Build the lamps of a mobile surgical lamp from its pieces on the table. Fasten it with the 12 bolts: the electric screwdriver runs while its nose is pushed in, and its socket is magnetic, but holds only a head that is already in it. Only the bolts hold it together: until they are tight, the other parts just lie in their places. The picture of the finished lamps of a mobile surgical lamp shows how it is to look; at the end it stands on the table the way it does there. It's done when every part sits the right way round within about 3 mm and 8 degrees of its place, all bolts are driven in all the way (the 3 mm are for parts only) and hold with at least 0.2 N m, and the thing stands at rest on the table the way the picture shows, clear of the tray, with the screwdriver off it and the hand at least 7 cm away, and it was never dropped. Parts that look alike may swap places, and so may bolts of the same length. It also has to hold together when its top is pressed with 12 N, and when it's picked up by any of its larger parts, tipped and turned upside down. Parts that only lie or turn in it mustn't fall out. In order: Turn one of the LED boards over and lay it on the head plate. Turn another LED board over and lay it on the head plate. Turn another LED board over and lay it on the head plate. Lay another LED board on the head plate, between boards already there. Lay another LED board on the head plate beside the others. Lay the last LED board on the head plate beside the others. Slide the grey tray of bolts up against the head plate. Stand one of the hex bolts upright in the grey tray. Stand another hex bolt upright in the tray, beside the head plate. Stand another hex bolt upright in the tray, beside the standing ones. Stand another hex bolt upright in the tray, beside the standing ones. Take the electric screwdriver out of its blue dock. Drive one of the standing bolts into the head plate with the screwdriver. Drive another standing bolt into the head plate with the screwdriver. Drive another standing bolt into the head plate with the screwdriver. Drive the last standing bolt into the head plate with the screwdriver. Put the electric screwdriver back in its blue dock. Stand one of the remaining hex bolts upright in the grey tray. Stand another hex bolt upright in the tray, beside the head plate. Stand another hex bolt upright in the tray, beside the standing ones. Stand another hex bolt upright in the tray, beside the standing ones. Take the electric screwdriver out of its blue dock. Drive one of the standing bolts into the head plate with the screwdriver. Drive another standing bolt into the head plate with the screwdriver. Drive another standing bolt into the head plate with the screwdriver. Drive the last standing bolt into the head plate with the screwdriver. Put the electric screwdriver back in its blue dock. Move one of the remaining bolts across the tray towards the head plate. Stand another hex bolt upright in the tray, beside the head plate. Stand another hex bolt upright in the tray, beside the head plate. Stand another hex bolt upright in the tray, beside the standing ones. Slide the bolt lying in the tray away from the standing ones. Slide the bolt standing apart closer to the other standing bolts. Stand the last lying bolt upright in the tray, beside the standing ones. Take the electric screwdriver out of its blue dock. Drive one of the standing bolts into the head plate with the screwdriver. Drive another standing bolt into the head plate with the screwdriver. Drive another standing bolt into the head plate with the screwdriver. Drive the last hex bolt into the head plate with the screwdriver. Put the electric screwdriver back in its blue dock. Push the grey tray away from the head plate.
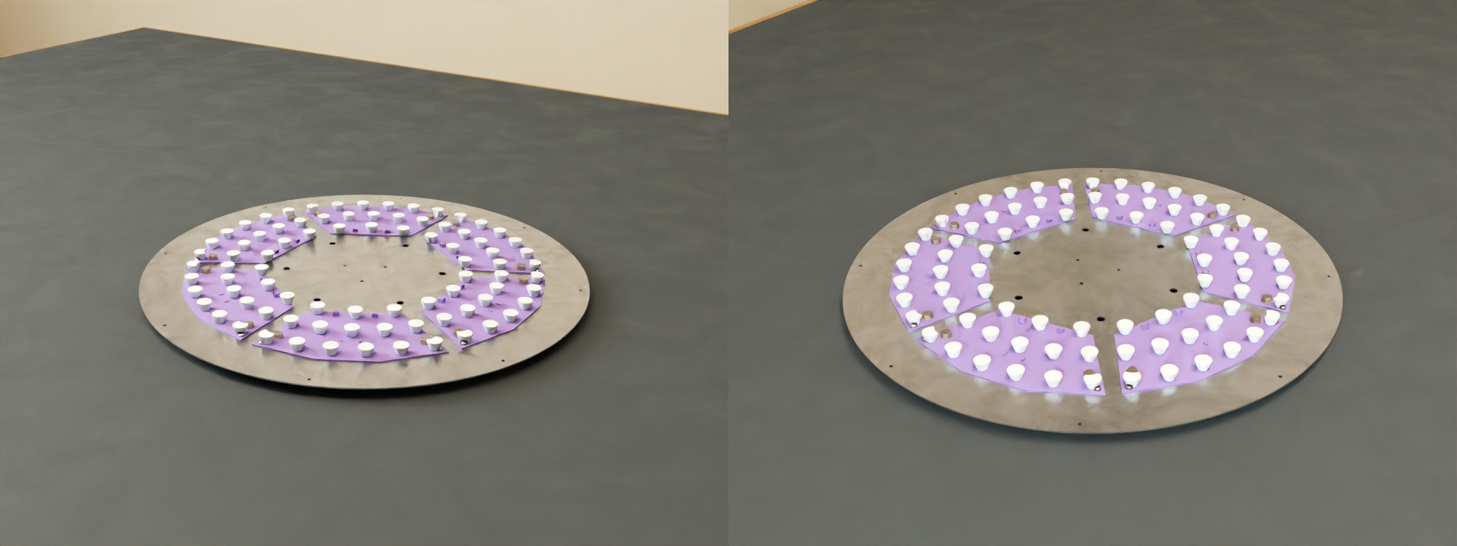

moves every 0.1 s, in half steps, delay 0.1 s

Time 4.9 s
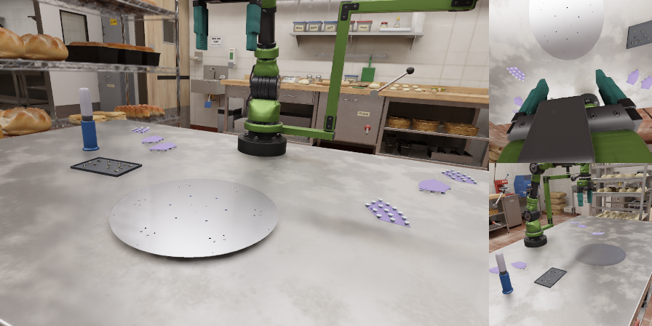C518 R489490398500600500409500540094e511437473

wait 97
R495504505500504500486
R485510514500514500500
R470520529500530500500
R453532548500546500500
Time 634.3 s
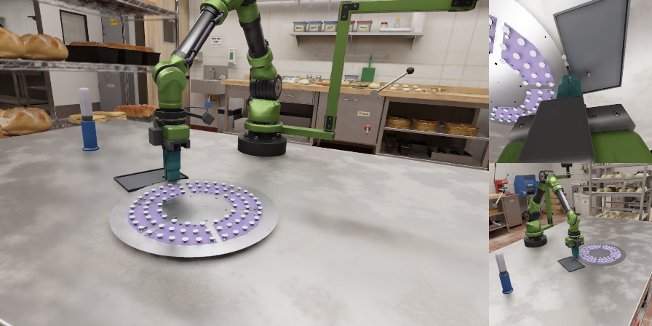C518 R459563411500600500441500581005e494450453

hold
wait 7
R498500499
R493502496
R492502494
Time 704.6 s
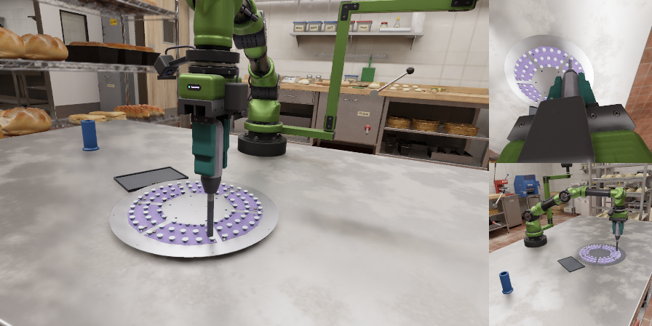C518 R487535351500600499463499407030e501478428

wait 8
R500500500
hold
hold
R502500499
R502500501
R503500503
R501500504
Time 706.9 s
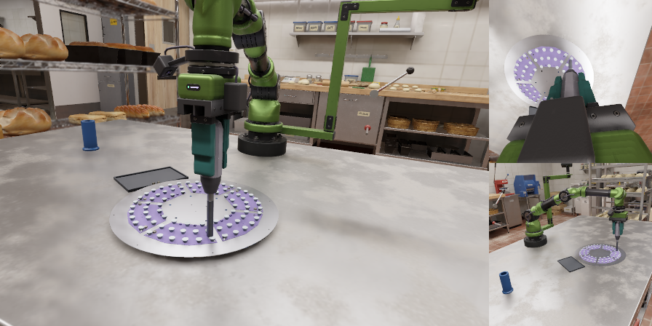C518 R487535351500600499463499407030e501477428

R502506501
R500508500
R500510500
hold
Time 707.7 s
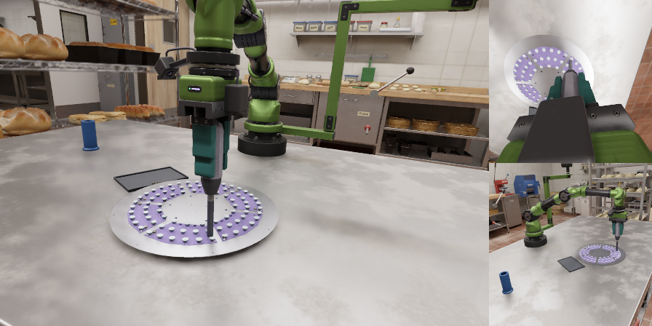C518 R487535351500600499463499407030e501477428

hold
R502508501
hold
R501508502502500499500
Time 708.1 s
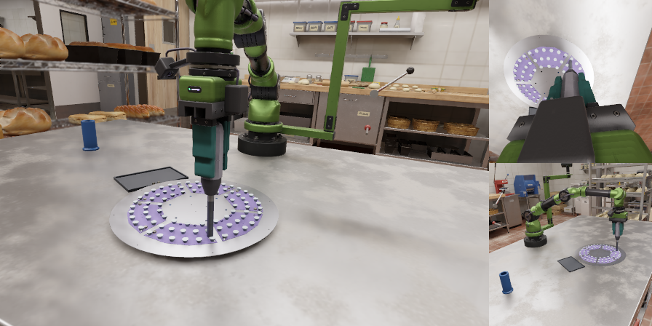C518 R487535351500600498463499407030e501477428

hold
hold
hold
R501510502
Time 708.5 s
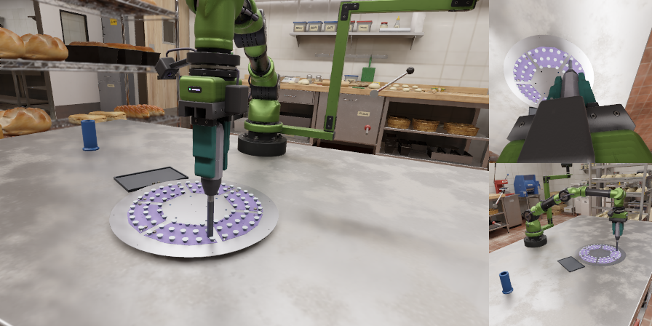C518 R487535351500600498463499407030e501477428

hold
hold
R500508500
hold
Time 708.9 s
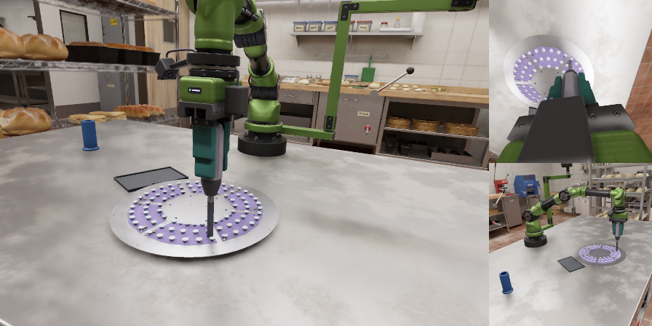C518 R487536351500600499463499407030e501477428

R502508499
hold
hold
R501508502
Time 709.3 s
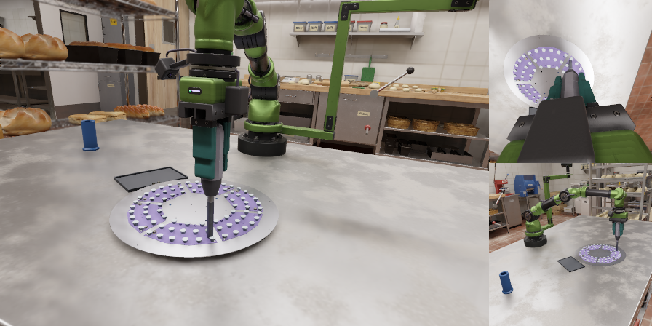C518 R487536351500600499463499407030e501478428

hold
hold
hold
R501508502
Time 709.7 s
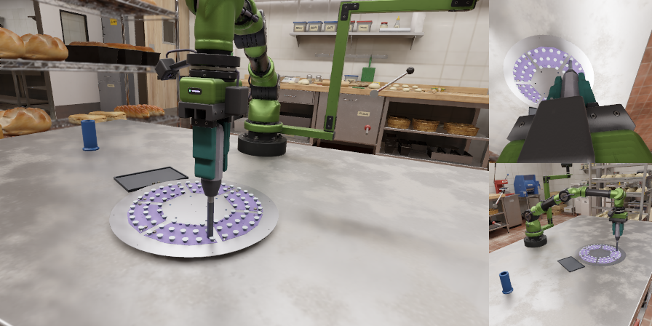C518 R487536351500600499463499407030e501477428

hold
R501508502
hold
hold
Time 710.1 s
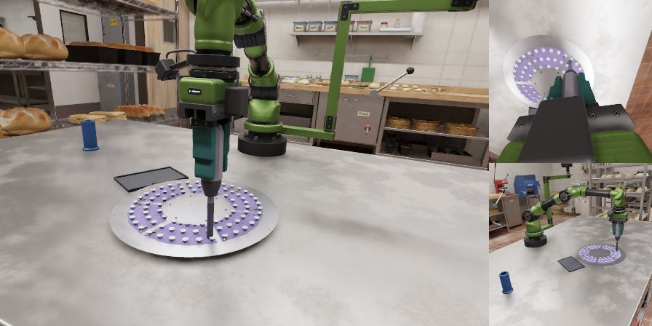C518 R487536351500600499463499407030e501477428

R501510504
hold
hold
R501508502
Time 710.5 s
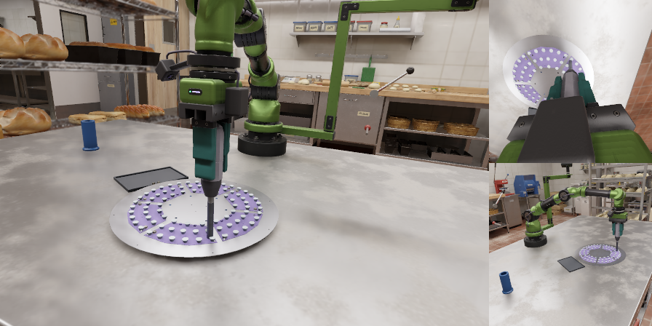C518 R487536351500600498463498407030e500476429

hold
hold
hold
hold
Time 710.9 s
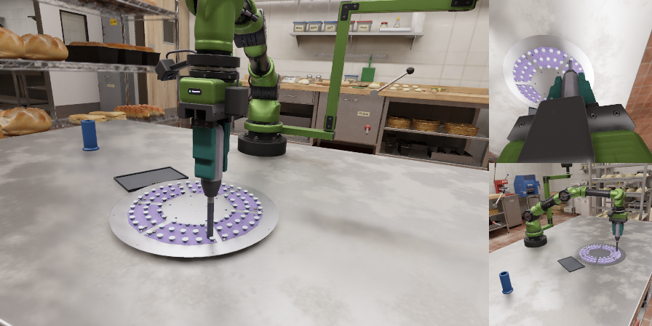C518 R487536351500600498463498407030e500477428

hold
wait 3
R501486502
R501458502
R503458503
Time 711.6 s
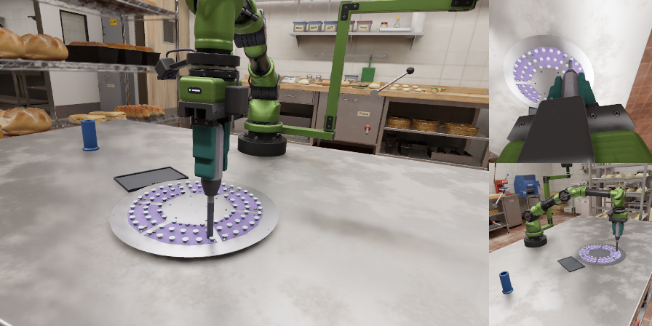C518 R487535351500600499463499407030e501477428

R502478501
hold
hold
hold
